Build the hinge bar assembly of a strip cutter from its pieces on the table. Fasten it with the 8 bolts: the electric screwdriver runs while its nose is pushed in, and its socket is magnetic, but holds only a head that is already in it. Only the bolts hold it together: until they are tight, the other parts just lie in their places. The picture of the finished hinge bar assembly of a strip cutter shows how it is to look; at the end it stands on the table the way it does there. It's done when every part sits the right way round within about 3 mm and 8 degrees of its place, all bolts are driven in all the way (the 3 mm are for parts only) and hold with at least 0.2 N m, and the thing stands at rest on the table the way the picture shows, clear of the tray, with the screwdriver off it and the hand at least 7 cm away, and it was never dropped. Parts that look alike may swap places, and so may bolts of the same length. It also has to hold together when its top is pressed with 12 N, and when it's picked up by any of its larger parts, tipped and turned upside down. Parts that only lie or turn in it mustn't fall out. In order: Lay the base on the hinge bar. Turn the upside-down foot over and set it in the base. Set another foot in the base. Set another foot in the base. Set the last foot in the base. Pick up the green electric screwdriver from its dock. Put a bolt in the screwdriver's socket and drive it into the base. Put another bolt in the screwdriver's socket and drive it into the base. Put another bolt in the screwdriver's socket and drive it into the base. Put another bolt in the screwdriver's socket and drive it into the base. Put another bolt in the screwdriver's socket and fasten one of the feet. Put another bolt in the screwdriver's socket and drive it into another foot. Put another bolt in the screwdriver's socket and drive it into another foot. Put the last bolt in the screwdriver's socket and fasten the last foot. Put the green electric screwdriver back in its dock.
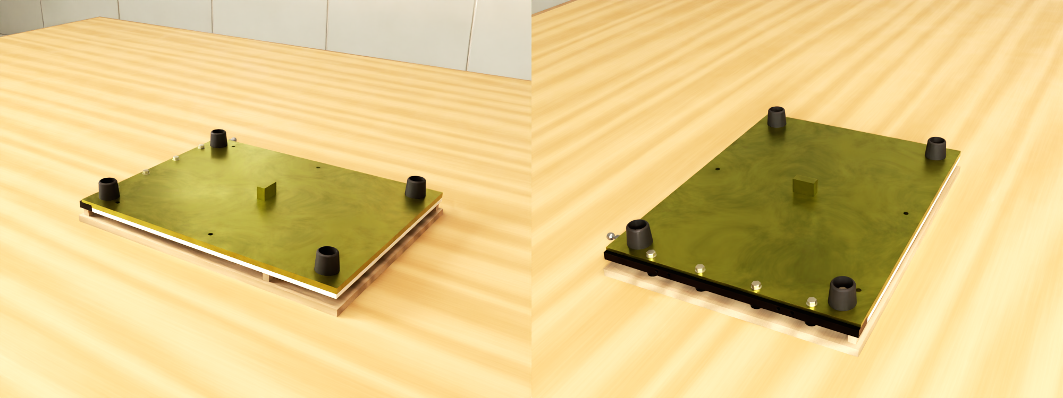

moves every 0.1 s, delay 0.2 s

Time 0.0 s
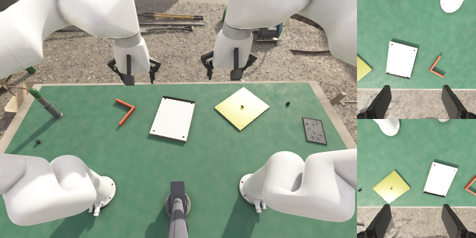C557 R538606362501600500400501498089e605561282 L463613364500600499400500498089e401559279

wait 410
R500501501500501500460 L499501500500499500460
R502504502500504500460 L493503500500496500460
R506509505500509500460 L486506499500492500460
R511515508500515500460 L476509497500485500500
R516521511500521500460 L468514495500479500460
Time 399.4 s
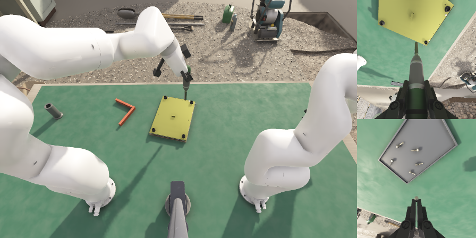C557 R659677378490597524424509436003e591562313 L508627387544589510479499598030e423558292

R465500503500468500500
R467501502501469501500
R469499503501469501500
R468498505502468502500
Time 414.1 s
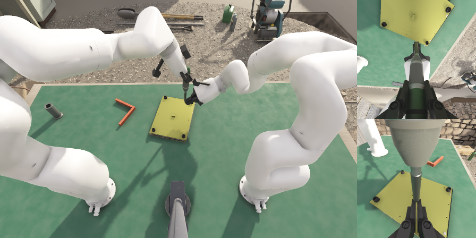C557 R511670387417551479476500597002e577565323 L508627386544589510480499598030e423558292

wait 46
R500501500500501500504
hold
hold
hold
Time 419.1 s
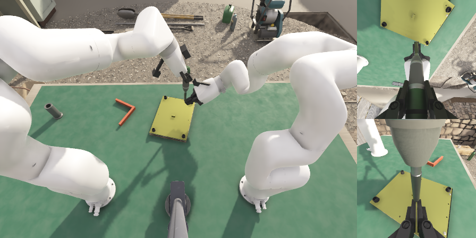C557 R511670387416551480477500597007e577565323 L508627386544589510480499598030e423558292

R501500500
R504500501
R509500503498501499500
R516499505495504497500
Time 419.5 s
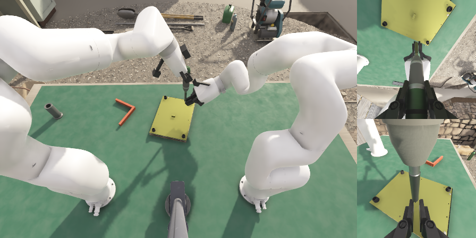C557 R511670387417551480477500597010e577565323 L508627386545589509480500598030e423558292

R522498504492507495500
R529497504487511493500
R533497504483515491503
R536497504480518490503
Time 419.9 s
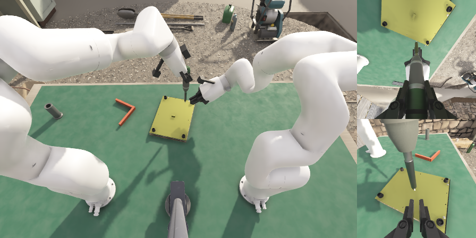C557 R521669389418555482488514598010e578564321 L508627386545589509480500598030e423558292

R537498502479520489503
R538500501478522489495
R535501500479521490500 L499500502501499500500
R537501498479522490500 L497502507
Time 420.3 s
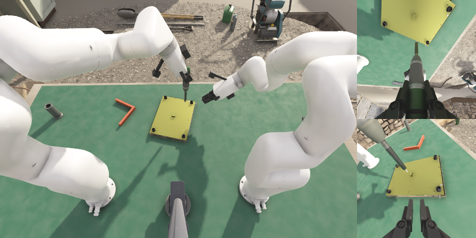C557 R536669390423563488521543588007e581562315 L508627386545589509480500598030e423558292

R535501496481523491500 L493505514500497500500
R535502497481524491500 L488509524500495500500
R536504497481524491500 L485514531500494500500
R537503497481525492500 L482519536499492500500
